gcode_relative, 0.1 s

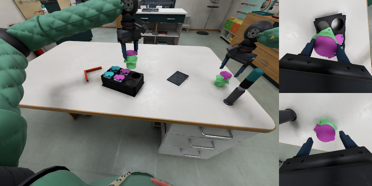R 726 -467 110, -1 0 -100, 89 46 0, 84. L 672 118 208, -1 0 -100, -74 67 1, 63. Base. Camera 141 7 461, 69 8 -72, 12 -99 0

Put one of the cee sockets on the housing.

T2 G91 G1 X0.1 Y-7.7 Z-6.7 A-0.2 B0.0 C-5.0 S53.2
